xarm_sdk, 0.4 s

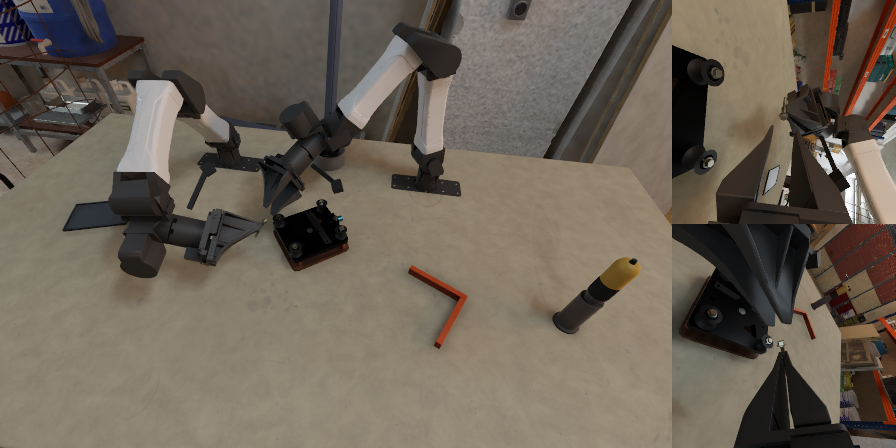R 418 -72 130, -19 92 -35, 36 40 85, 3. L 373 -50 142, 79 -49 -36, 20 -34 92, 25. Camera 841 160 618, -68 -11 -73, -17 99 1
right.set_servo_cartesian([418.0, -71.9, 130.1, 112.6, -23.7, -178.1])
right.set_gripper_position(39)
left.set_servo_cartesian([372.8, -50.4, 142.4, 111.5, -9.9, 54.3])
left.set_gripper_position(289)

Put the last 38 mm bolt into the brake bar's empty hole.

right.set_servo_cartesian([418.0, -72.0, 130.2, 112.6, -23.8, -178.2])
right.set_gripper_position(0)
left.set_servo_cartesian([392.2, -52.5, 131.7, 111.8, -10.3, 54.9])
